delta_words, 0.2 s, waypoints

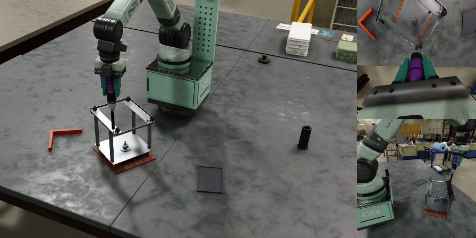R -204 677 1255, 0 100 0, 98 0 -19, 33. Camera 1026, 2 53 85, 100 -4 0

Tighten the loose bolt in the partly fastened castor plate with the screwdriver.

R down 3 near 1 tipaway 0 close 33
